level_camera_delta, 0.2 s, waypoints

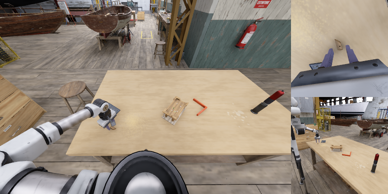R -243 635 332, 0 100 0, -52 0 -86, 40. Base. Head 0 46. Camera 675, 0 72 69, 100 0 0

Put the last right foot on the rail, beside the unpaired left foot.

R500500500500500500500 B500500500
